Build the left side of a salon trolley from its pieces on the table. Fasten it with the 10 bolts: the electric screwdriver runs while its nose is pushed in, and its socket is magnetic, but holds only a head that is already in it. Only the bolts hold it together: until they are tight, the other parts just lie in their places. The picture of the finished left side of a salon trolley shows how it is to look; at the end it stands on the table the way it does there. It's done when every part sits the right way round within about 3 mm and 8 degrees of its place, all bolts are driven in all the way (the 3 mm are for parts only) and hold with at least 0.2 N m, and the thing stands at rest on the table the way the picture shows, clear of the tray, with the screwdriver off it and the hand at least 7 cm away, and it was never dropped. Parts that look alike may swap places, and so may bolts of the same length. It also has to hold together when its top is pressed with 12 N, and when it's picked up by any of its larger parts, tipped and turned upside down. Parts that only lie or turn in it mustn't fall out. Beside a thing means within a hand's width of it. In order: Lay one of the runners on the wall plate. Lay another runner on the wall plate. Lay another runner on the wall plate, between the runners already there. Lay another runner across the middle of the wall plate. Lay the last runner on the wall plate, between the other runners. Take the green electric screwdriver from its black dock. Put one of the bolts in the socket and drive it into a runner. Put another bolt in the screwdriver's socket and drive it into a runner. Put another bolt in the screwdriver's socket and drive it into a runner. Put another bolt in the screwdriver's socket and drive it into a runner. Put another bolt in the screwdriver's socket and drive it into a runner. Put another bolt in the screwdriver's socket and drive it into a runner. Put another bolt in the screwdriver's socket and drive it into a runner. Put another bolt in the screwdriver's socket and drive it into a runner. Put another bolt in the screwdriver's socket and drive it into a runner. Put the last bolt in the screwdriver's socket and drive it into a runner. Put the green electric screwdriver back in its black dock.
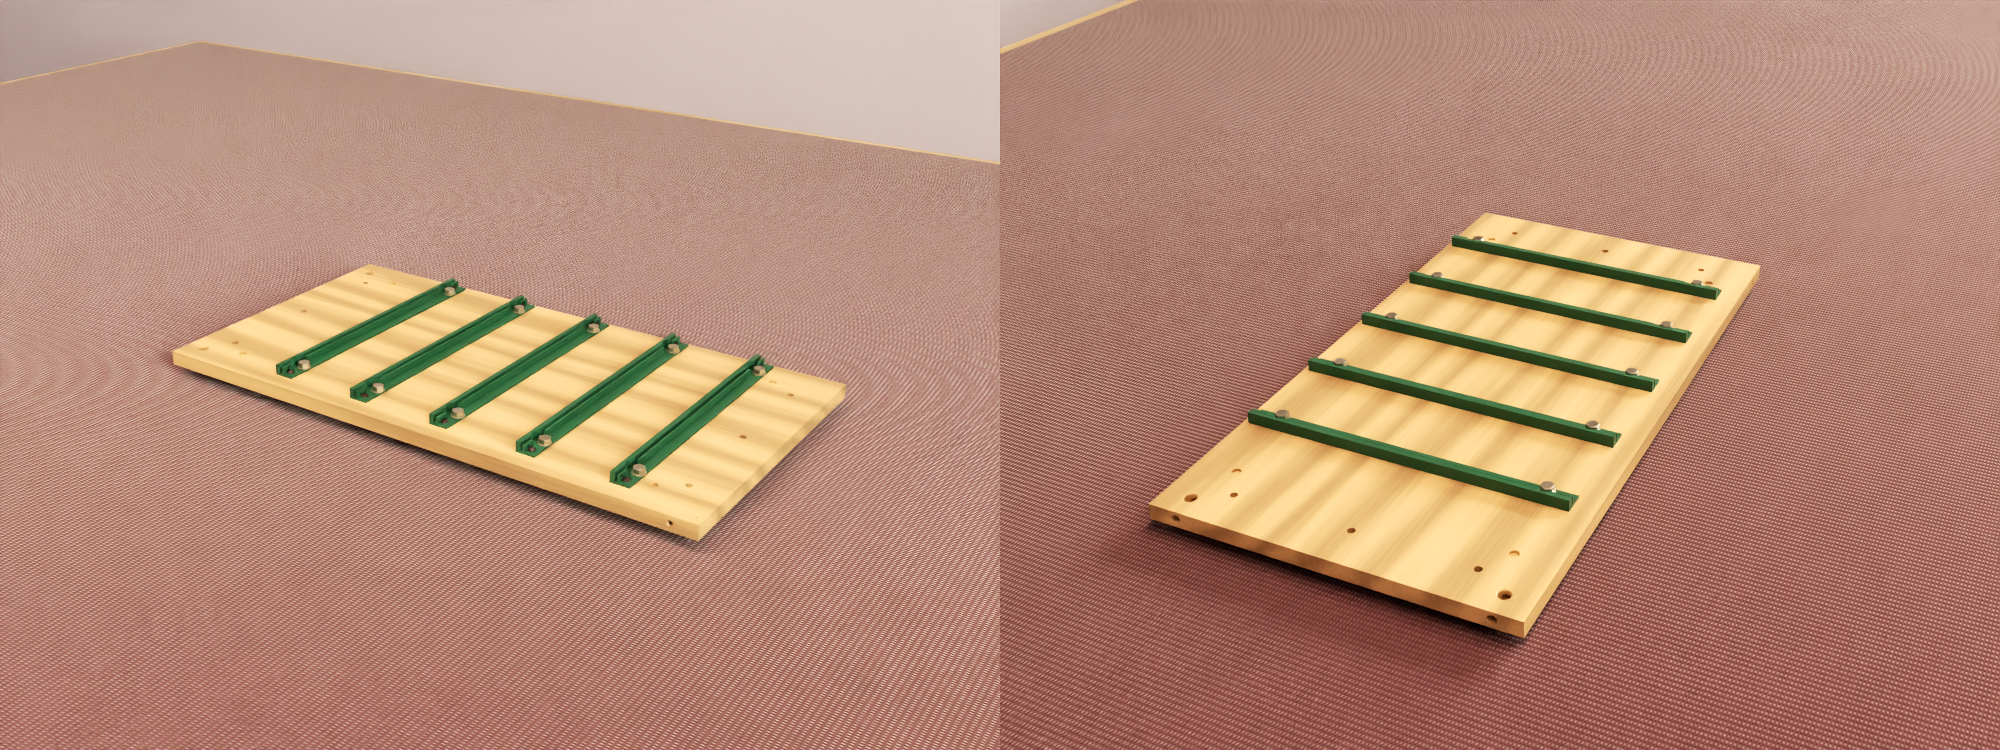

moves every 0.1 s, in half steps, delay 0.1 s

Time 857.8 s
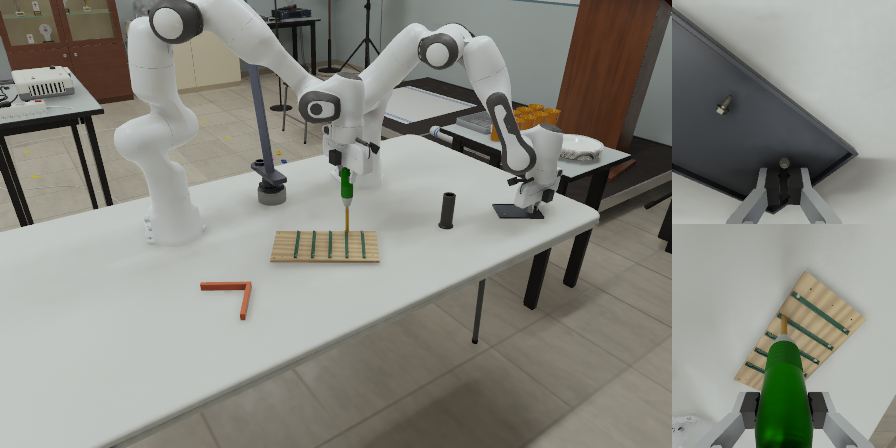C530 R509649575499600498555499417036e407539573 L668697617500600500579500562008e586568644

hold
hold
hold
R498508501
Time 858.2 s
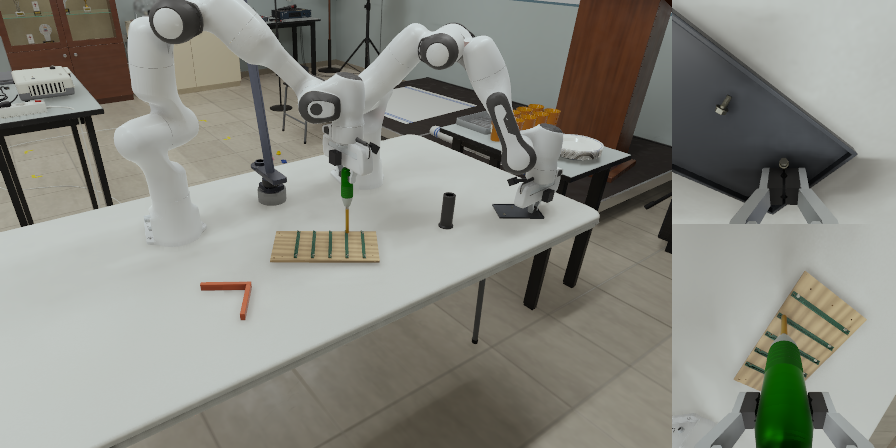C530 R509649575499600498555499417036e407539573 L668697618500600500579500562002e586568644

hold
hold
hold
hold
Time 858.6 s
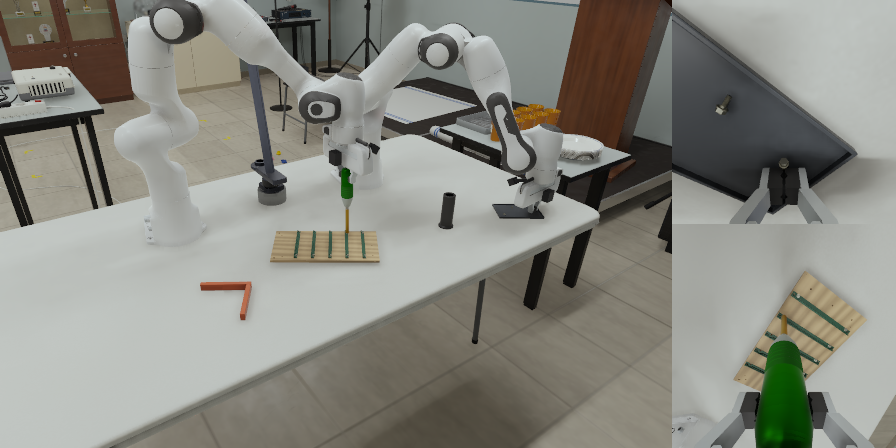C530 R509649575499600498555499417036e408539573 L668697618500600500579500562002e586568644

hold
hold
hold
R499508498
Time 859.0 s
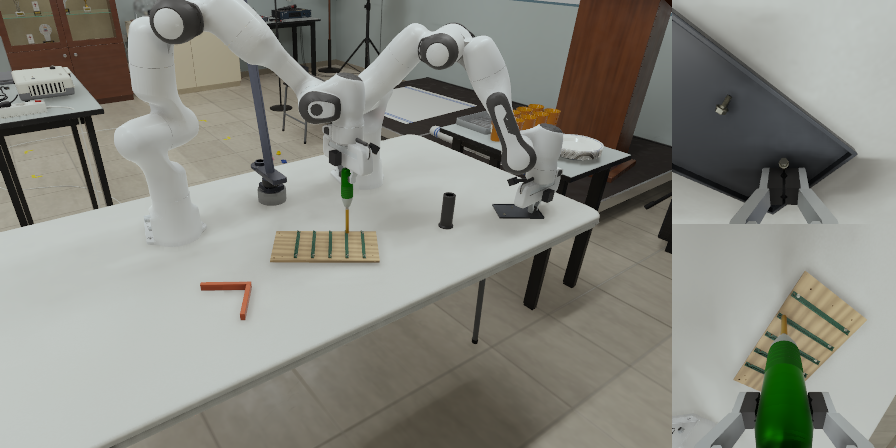C530 R509649575499600498555499417036e408539573 L668697618500600500579500562002e586568644

hold
hold
R498506501
hold
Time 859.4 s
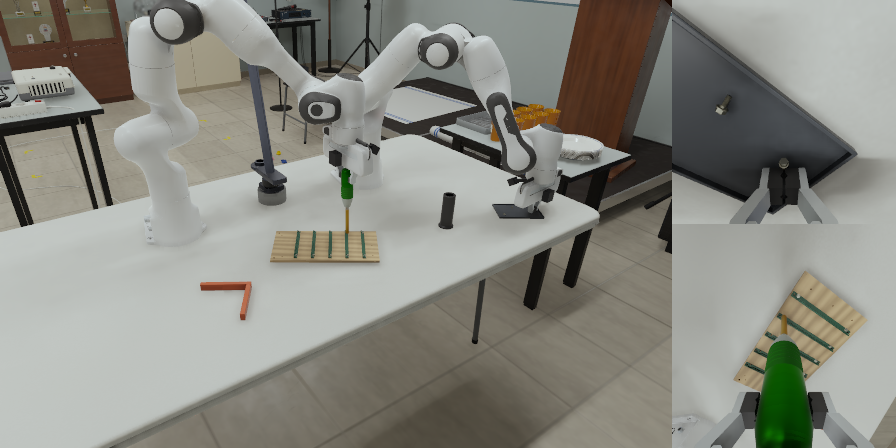C530 R510650575498600498555499417036e408539573 L668697618500600500579500562002e586568644

hold
hold
hold
hold
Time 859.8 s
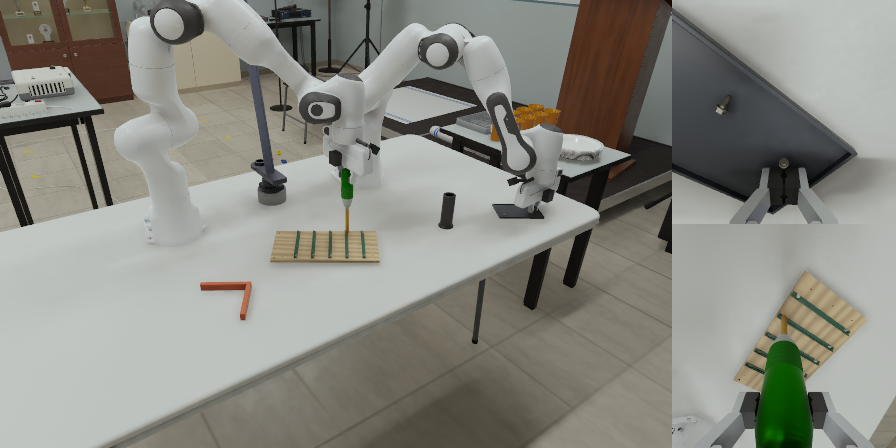C530 R510650575498600498555499417036e408539573 L668697618500600500579500562002e586568644

R497508500
hold
hold
hold
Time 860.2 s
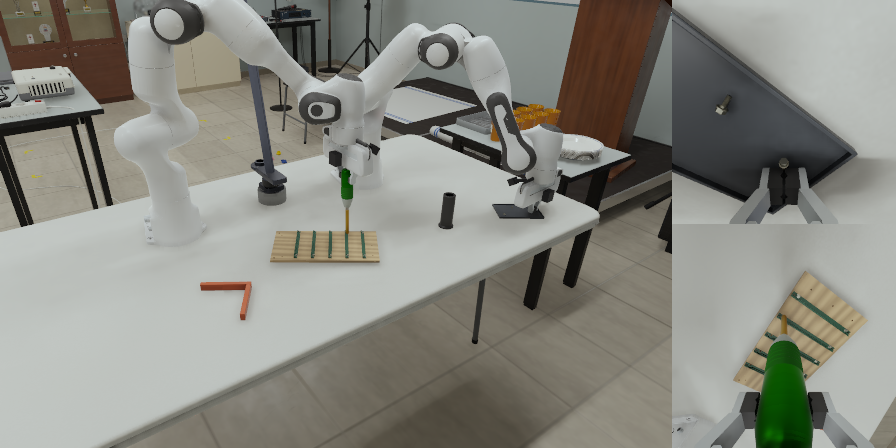C530 R510650575499600498555499417036e408539573 L668697618500600500579500562002e586568644

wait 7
Le511498525
hold
hold
hold
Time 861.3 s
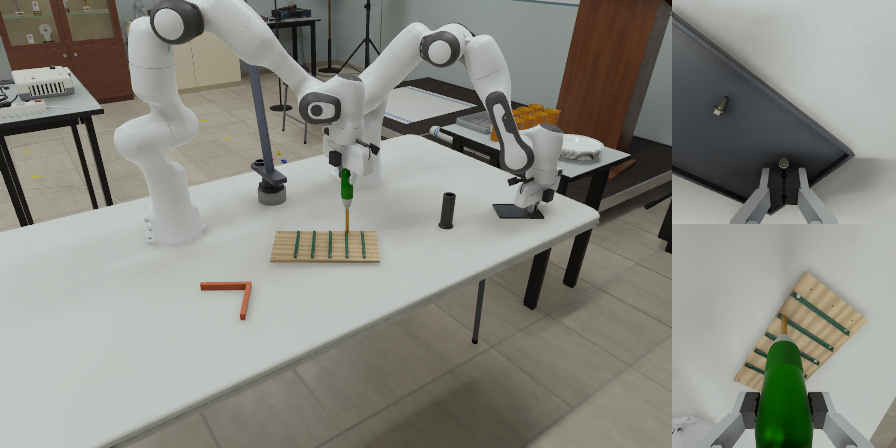C530 R509650575499600498555499417036e408539573 L668697617500600500579500562002e588568647

L501500502
hold
hold
hold
hold
hold
hold
hold
hold
hold
L500500500
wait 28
R498502501 L499484498
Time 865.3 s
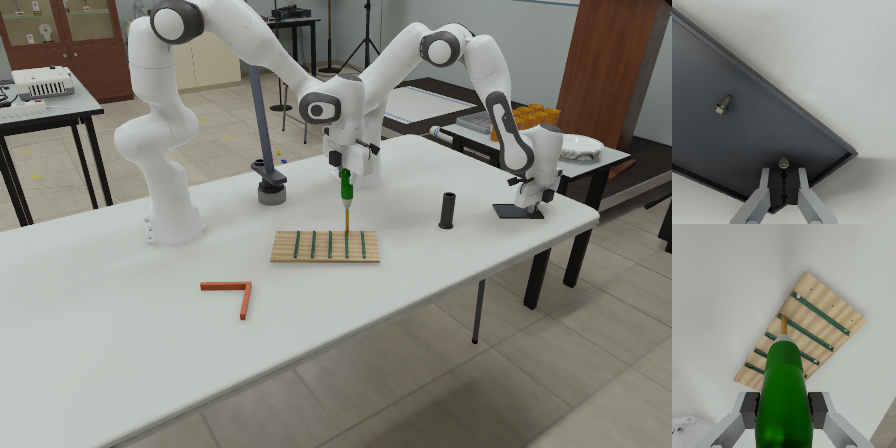C530 R510650575499600498555499417036e408539573 L668697617500600500579500562002e588568647

R501496502 L495460497500498503500
R518496506498500510500 L481442474498490513500
R540500513496500522500 L461444449495480525500
R554502517492500531500 L445458424495476534500
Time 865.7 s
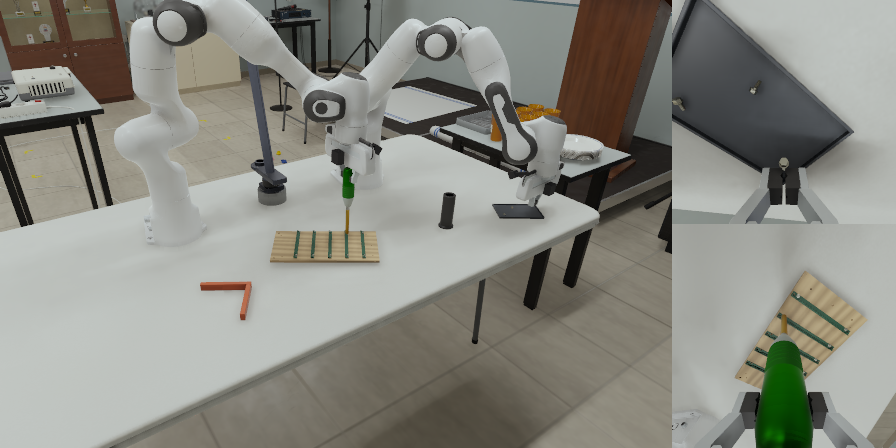C530 R512649576493600496555501417036e409539572 L665689614494600498575505565002e585564648

R554506517494500529500 L437470412496476538500
R551508516494500526500 L430482407499476538500
R550510515494500526500 L426486408500474540500
R551512516494500529500 L421488415500474540500
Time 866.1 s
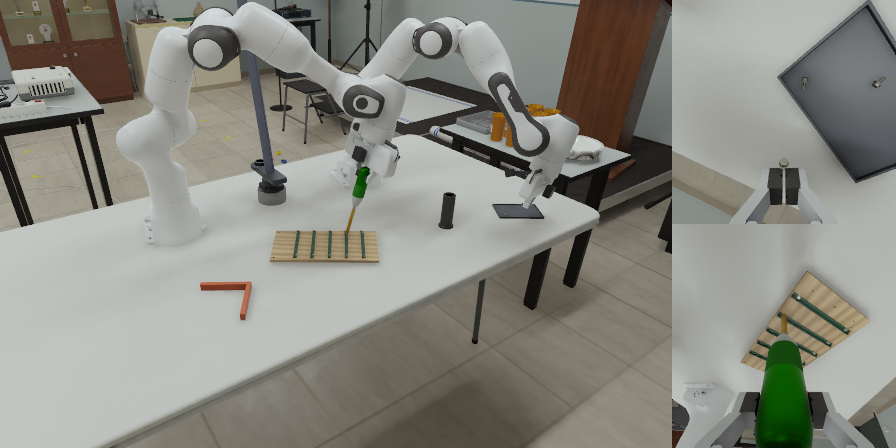C530 R522650579470595490554508416036e428550567 L652683597470595493558524578002e583563646

R551514514494500529500 L420488423501476541500
R540498510494500521500 L415490426503478540500
R524472500 L408492424504478541500
R518438487500500494500 L406490425507480542500
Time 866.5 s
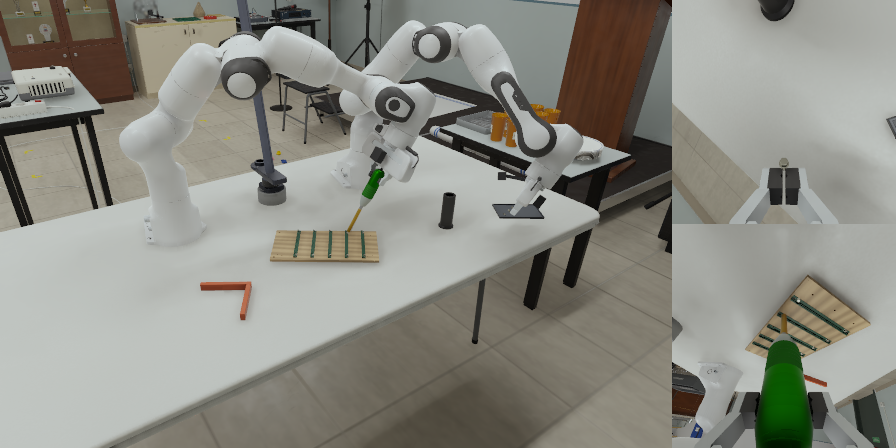C530 R531652581454588487552514416036e444567569 L637681582450586488538535586002e583565642

R520420472504500483500 L410490433507480542500
R527412455507500478500 L407488438507482542500
R534418447507500475500 L403486443510482542500
R540424439507500475500 L398486446511484543500
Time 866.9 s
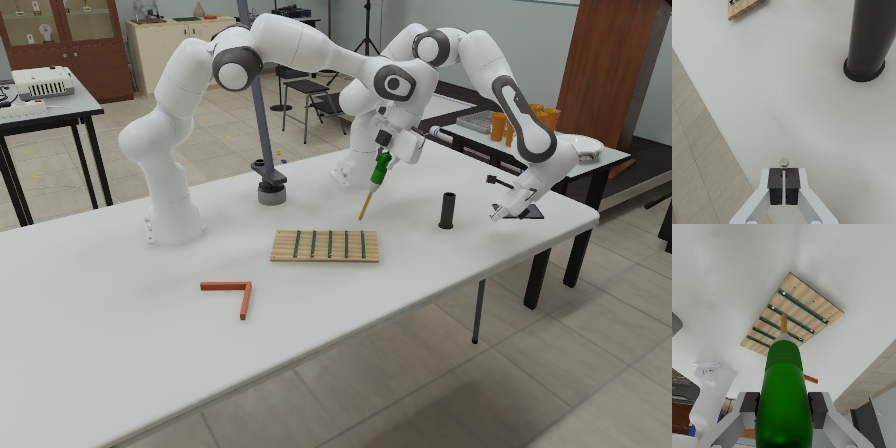C530 R536636574464593489554511416036e440562568 L616678567427566482512537592002e583568639

R544430438506500474500 L396484450511486543500
R544432435508500472500 L394484457513486542500
R543434434508500472500 L392484464514488544500
R540440436506500474500 L391486472514490544500
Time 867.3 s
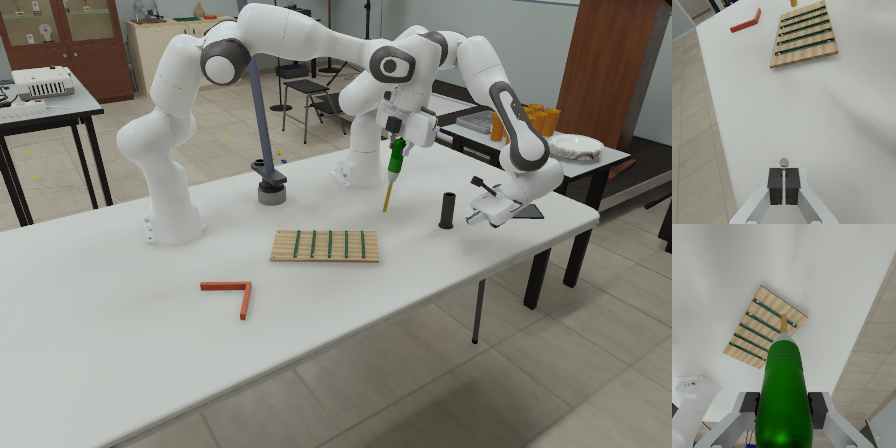C530 R545621561483598494555505417036e435558564 L594675557413544479492528596002e583570636

R538452446504500478500 L391488478514492544500
R530478464504500483500 L394486481515492542500
R517508477 L392486485517494544500
R508518491502500496500 L399488487516496539500
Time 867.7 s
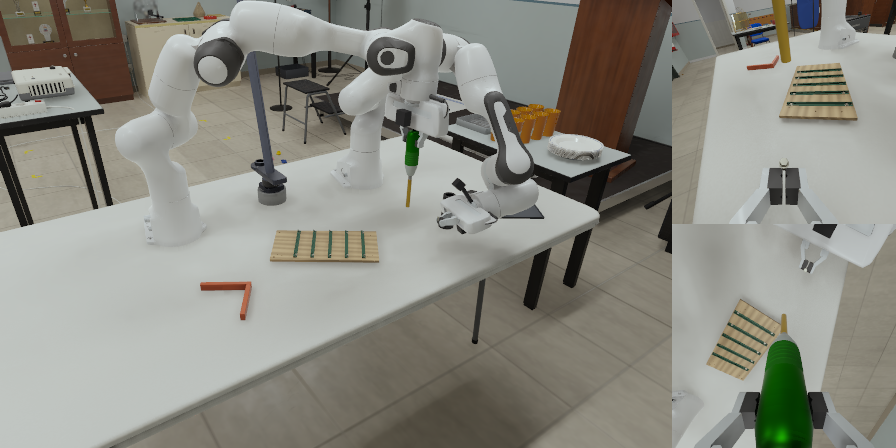C530 R552614551497600497556500417036e434557560 L572672553405519477479513597002e582572634

L411494489513498534500
R500496497 L431496488507500523500
L451498489503500513500
L469498492
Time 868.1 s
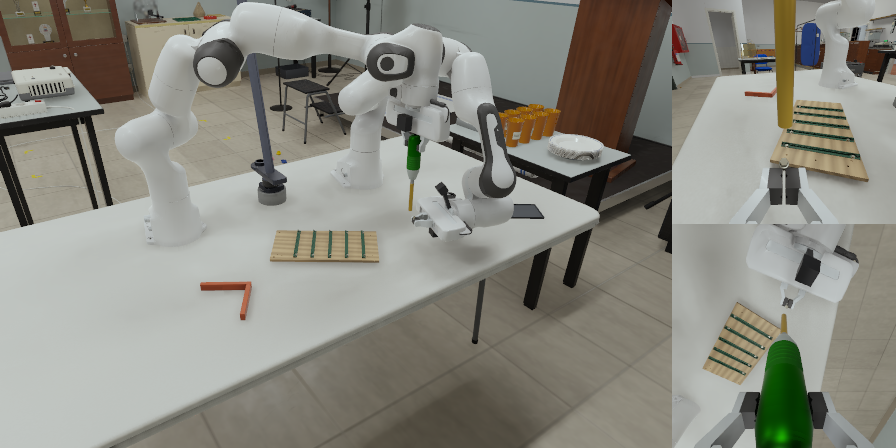C530 R552616550498600498556499417036e434558559 L555670550403501477477501597002e582574631

hold
L499500498
hold
hold
hold
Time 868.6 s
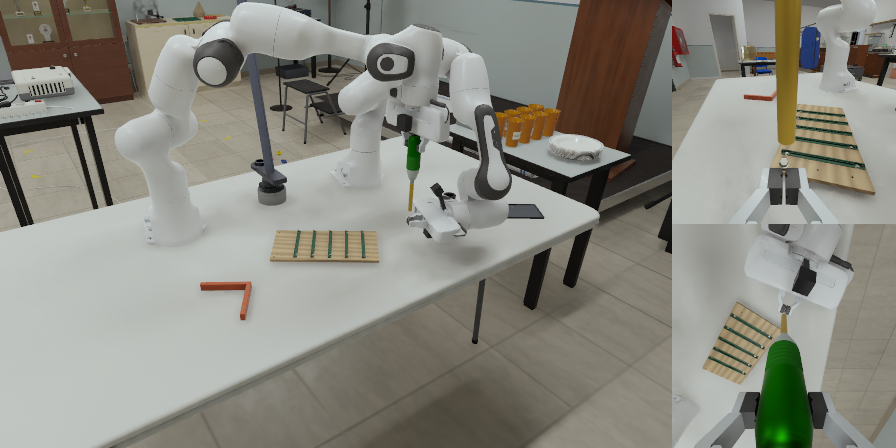C530 R552616550498600498556499417036e434558559 L552670549403500477477500597002e581574630

L500500500500500500497
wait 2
L500500500500500500506
L500500500500500500506
hold
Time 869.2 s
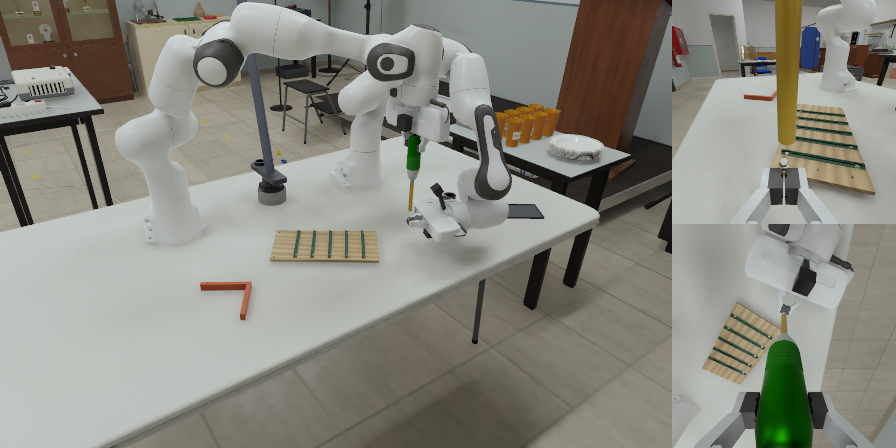C530 R552616550498600498556499417036e434558559 L552670549403500477477500597002e581574630

hold
hold
hold
hold
hold
hold
hold
hold
hold
L500500500500500500508
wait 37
R500500500
R500508500
R502518499
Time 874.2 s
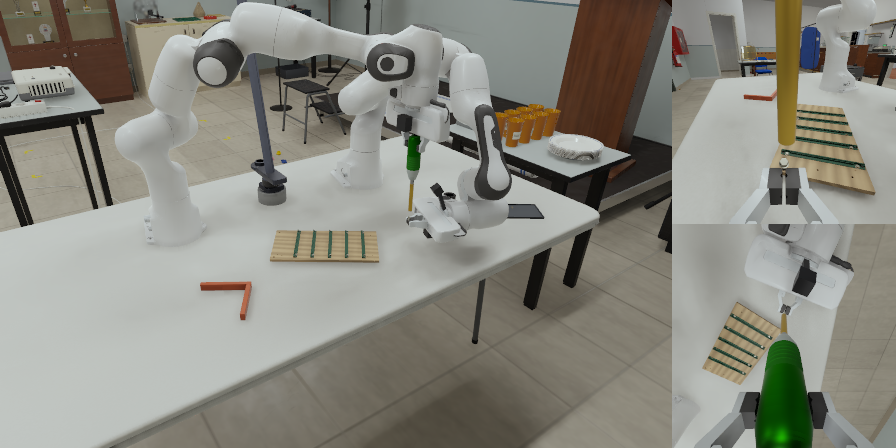C530 R552616550498600498556499417036e434558559 L552670549403500477477500597002e581575630

R500520497
R500516497
R500510500 L500498500
R501508502
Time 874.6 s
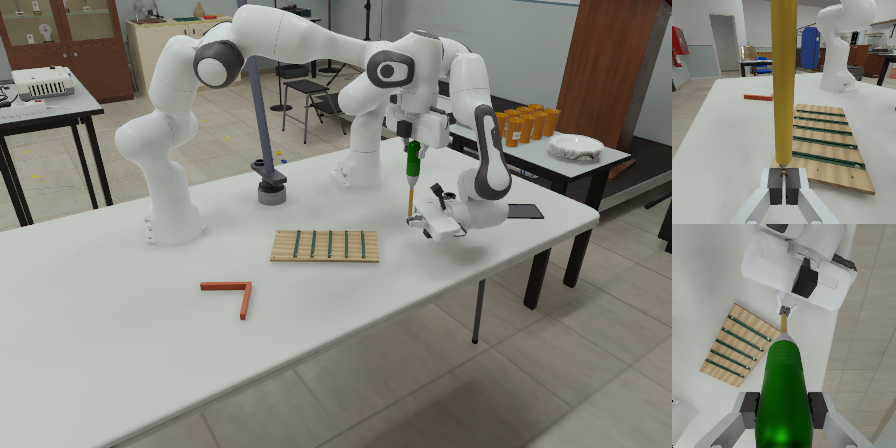C530 R552620549498600498556499417036e434558559 L552670549403500477477500597002e581575630

R500508500
R500512500 L500498500
R497520500 L500498500500500500508
R497522500
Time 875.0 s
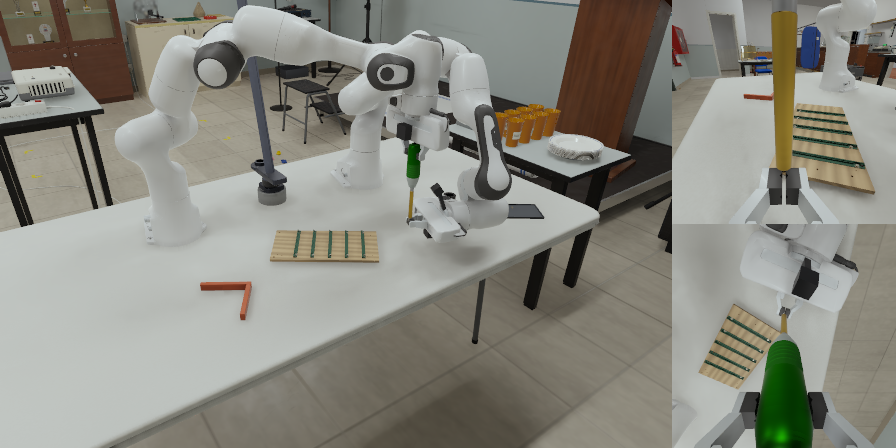C530 R552622549498600498556499417036e434558559 L552670550403500477477500597003e581574630

R497520500
R500512500
R500498503
R500490503
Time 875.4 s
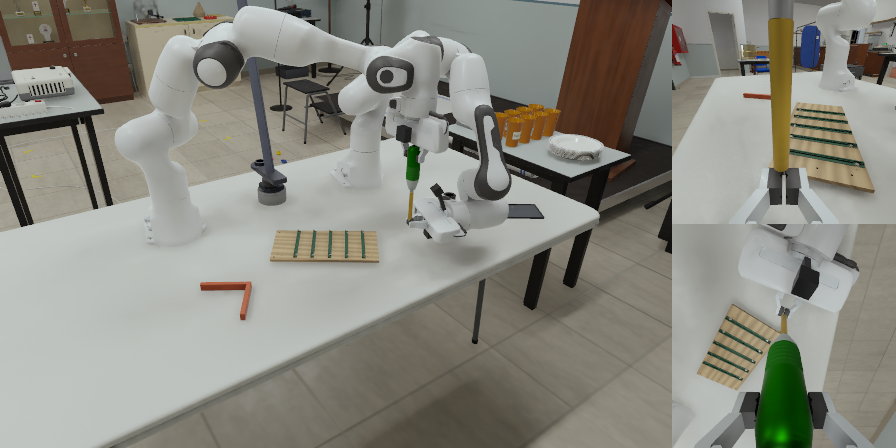C530 R552623549498600497556499417036e434558559 L552671550403501477477500597002e581575630

R498490501
R497496500
R496498498
R497500500
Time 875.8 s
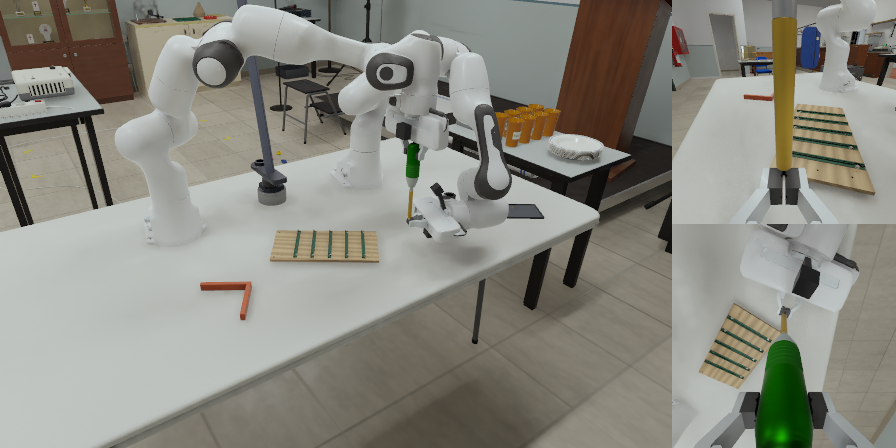C530 R552621549498600498556499417036e434558559 L552670549403500477477500597002e581574630

R497506500
R498510501
R497516500
R499520498
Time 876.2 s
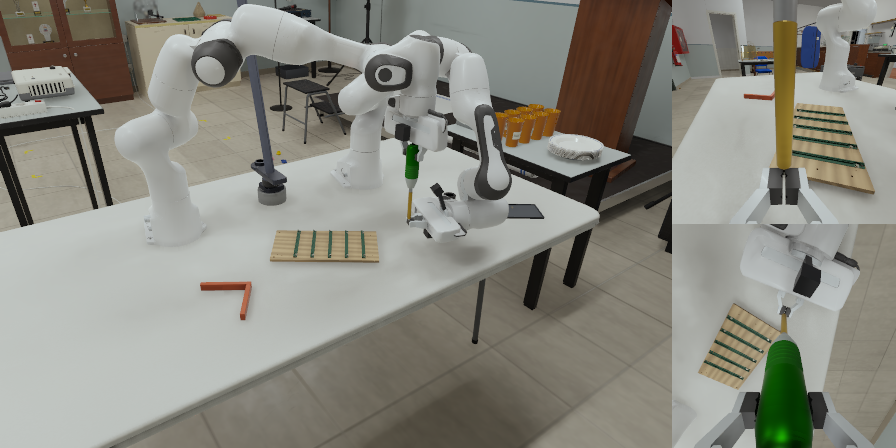C530 R551622549499600498556499417036e433557559 L552670550403500477477500597002e581574630

hold
R500508500
R500498500
R500492500 L500496500
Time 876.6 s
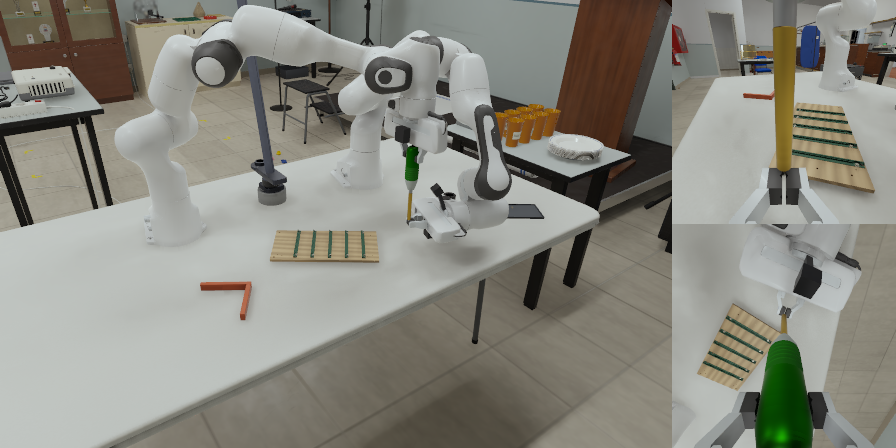C530 R552623549498600498556499417036e433558559 L552671550403501477477500597003e581575630

L500496500
hold
R500500500
hold
hold
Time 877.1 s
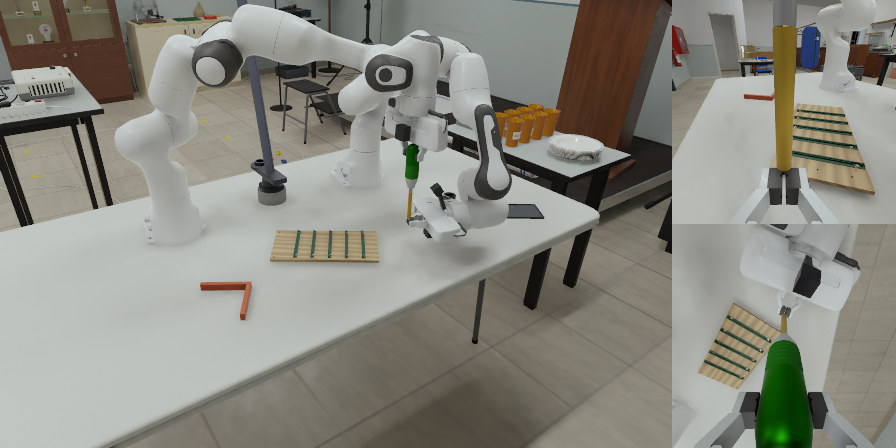C530 R552622549498600498556499417036e434558559 L552670549403500477477500597002e581574630

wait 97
L500500500500500500515
L500500500500500500506
hold
hold
hold
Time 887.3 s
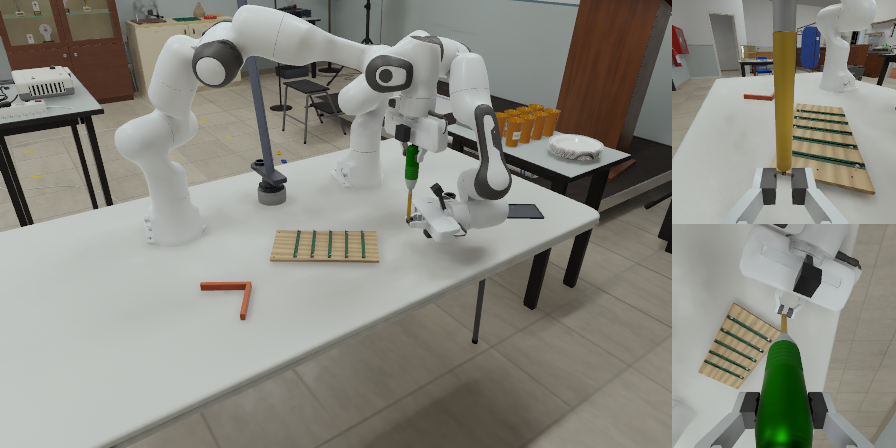C530 R551622549498600498556500417036e434558559 L552670549403500477477500597010e581574630

R501498502
R497494503 L505502503
R488480505 L525508510505500496500
R469472511 L553514515512498492500
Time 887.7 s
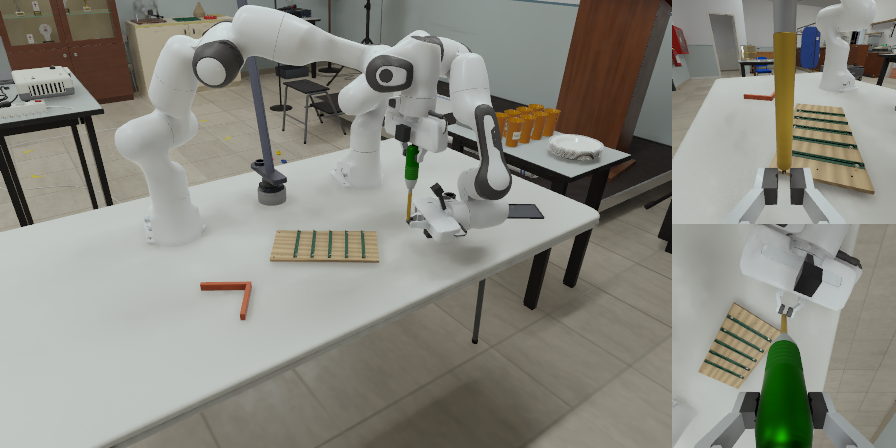C530 R551622549498600498556499417036e434558559 L552670550403500477477500597009e581574630

R446486523 L583516507524498485500
R424510534 L597516498534498478504
R412524539 L604512495540496473500
R408526540498502501500 L606514503540492470500
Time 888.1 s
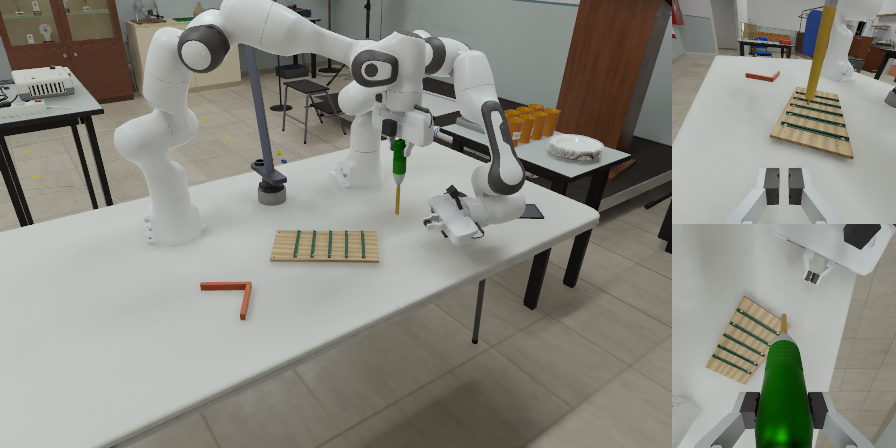C530 R541621554498600498556499417036e424549562 L567673551404513477475487596011e582574631

R409530542 L607512513540490470500
R410530543 L606512525540488470500
R410530543 L605512536538486470500
R410528543 L606514543538484470500
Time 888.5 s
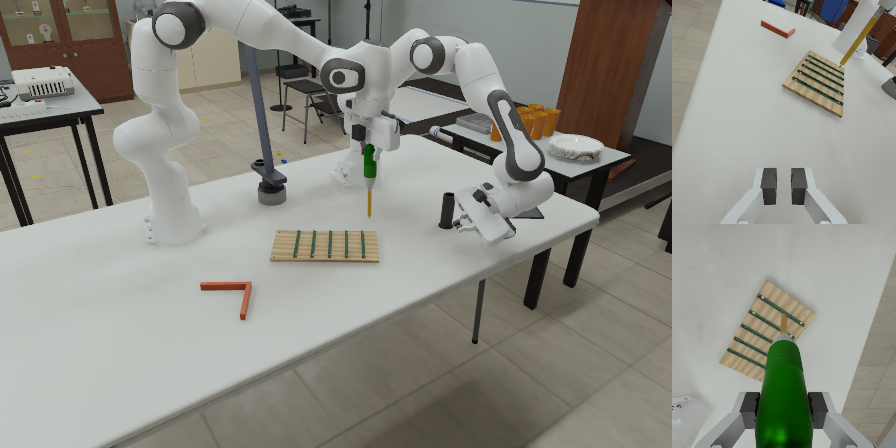C530 R525627562498600497555498417036e409540570 L587676553409536478466468588011e581573632

R413532543501500502500 L603512549538482470500
R419538541 L600506551535480470500
R431542530 L596506559533480468500
R449544520 L590508567533478468500
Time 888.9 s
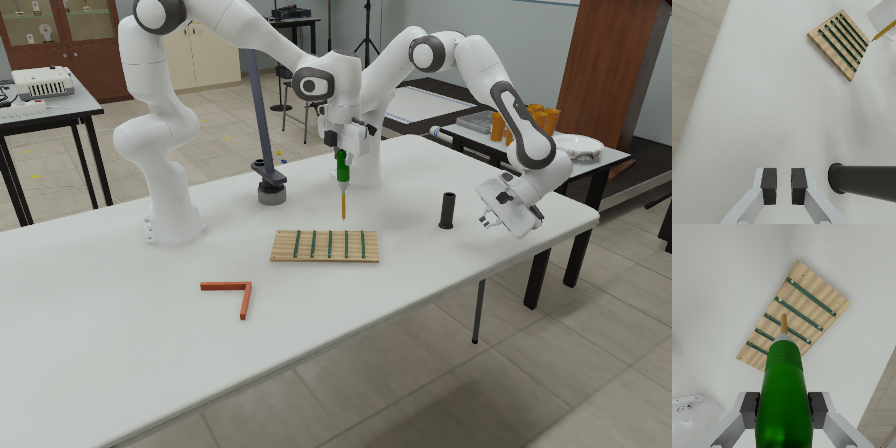C530 R504635572498600498555499417036e396535579 L611678563424562481445454570011e580570633

R474542509 L584506573533476468500
R494534505 L581504581531474468500
R500518500 L573506588528472468500
L564508593527472466500
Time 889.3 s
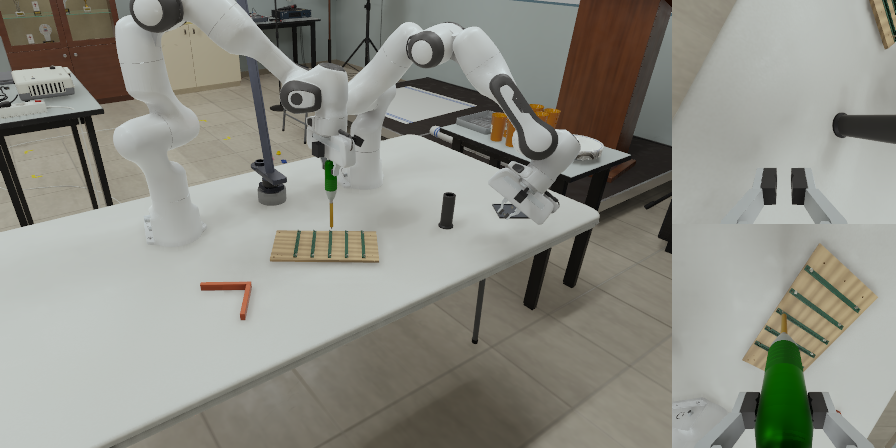C530 R498644575498600498555499417036e395535580 L630680579442580486425454547011e578565635

L558510595525472465500
L551508599524470466500
L544506602521468466500
L538506608518468466500
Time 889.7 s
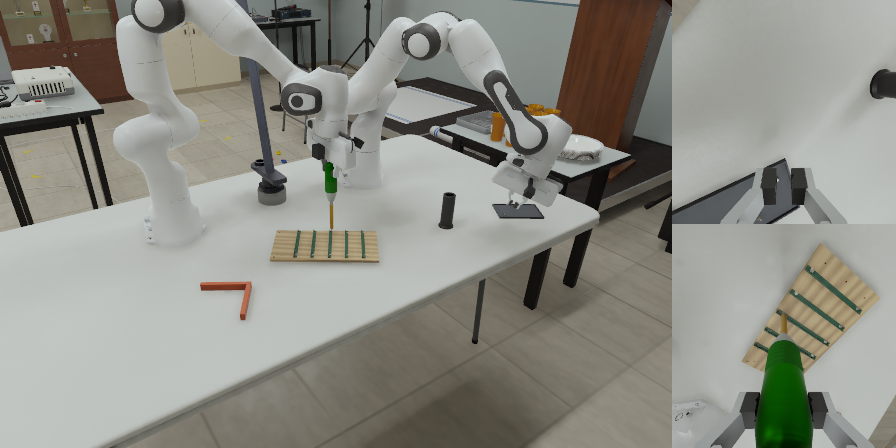C530 R498645575498600498555499417036e396535580 L642681598465593491408468522011e573559639

L530510609518468466500
L524516601517468467500
L520530575512474471500
L519544550507480478500
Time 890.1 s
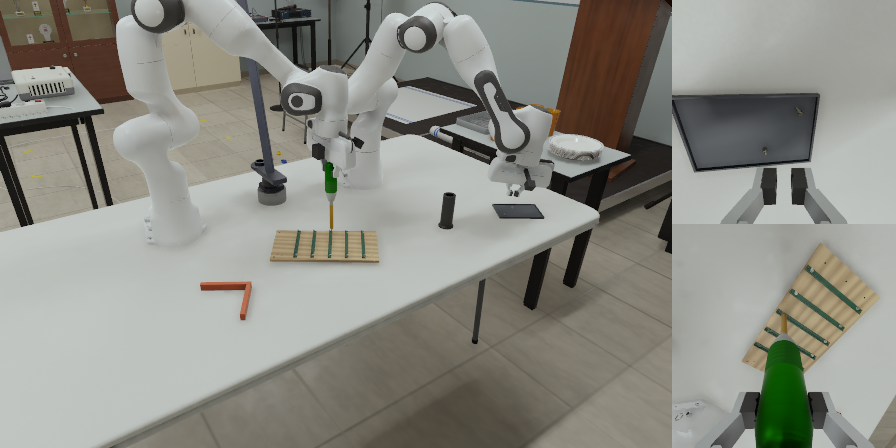C530 R498645575498600498555499417036e396535580 L649683620490599497401490496011e569554642

L512550524505490488500
L505542509
L500524500
L500508500500500500500
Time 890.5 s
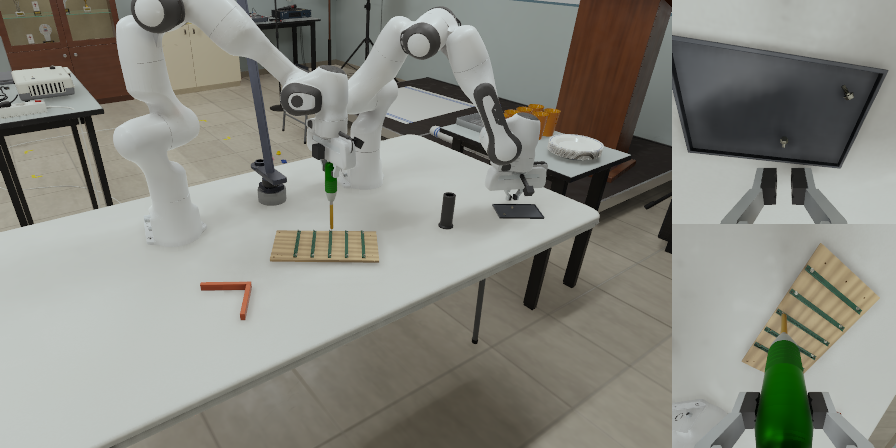C530 R498645575498600498555499417036e395535580 L652692626500600500401500487011e573559639

hold
L498500501
hold
hold
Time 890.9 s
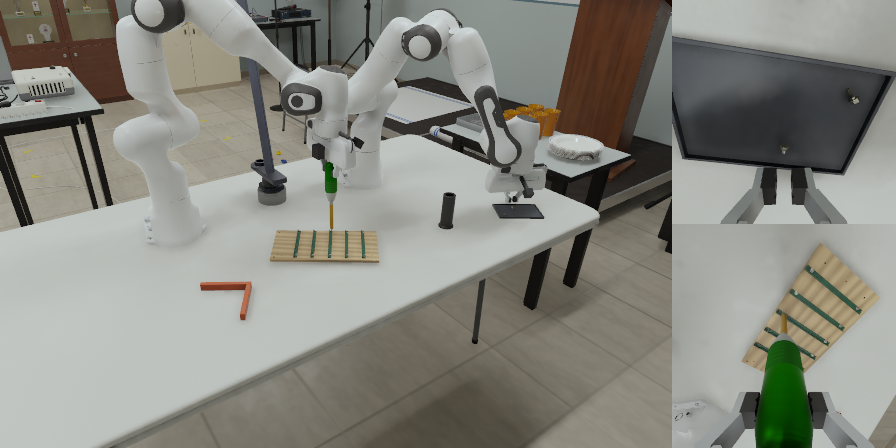C530 R498645575498600498555499417036e396535580 L652693626500600500401500487011e573559638

hold
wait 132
R500502503 L502506496500506500500
R500506506 L502510493500510500500
R500508506 L500510494500508500500
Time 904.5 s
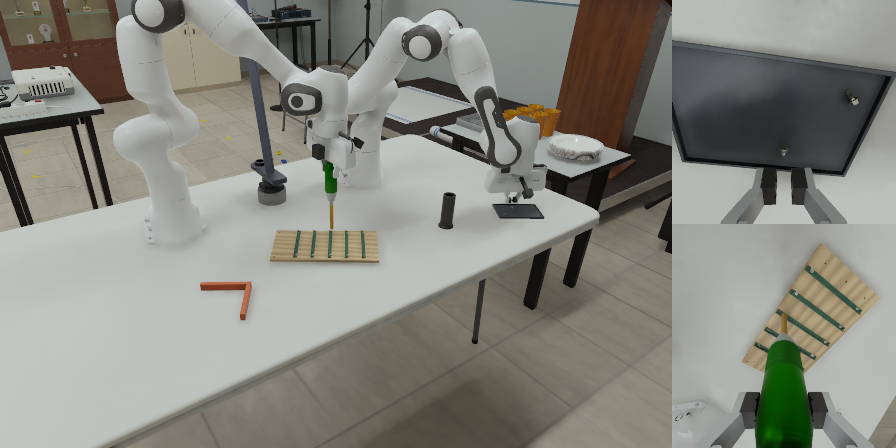C530 R498645575498600498555499417036e396535580 L652694626500600500401500490011e573559638

R500506503 L500504497500504500500
R498504501 L502504499500504500500
R500504500 L502508499500506500500
R500506500 L500510497
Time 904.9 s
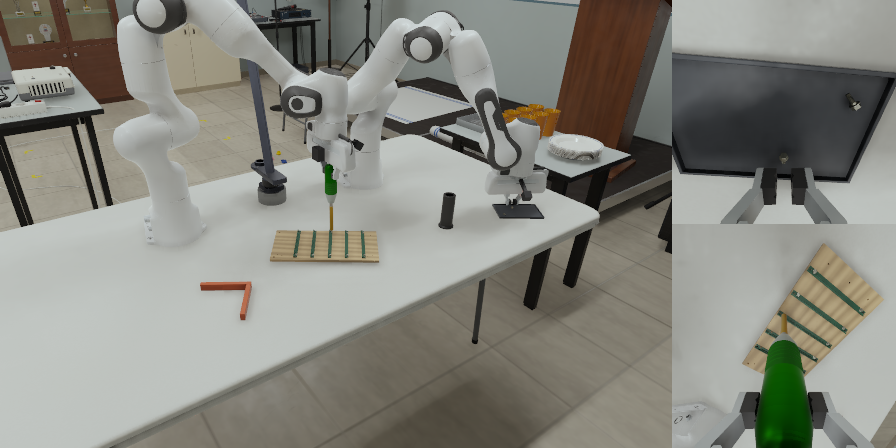C530 R497647576498600498555499417036e396535579 L653695626500600500400500494011e574560638

R500506500 L500510497
R500506500 L500508500
R500504500 L500506503500500500497
hold
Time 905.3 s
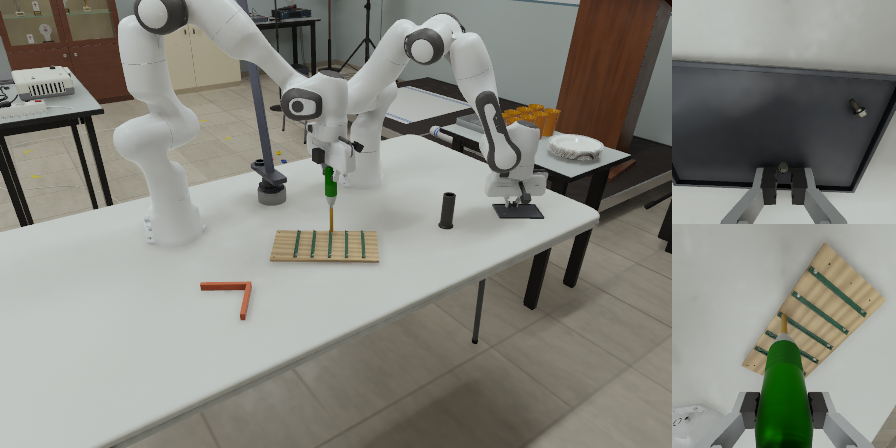C530 R498648576498600498555499417036e397535579 L653697625500600500400500495011e575562637

L500502500500500500508
L500500500500500500497
L500500500500500500497
L500500497
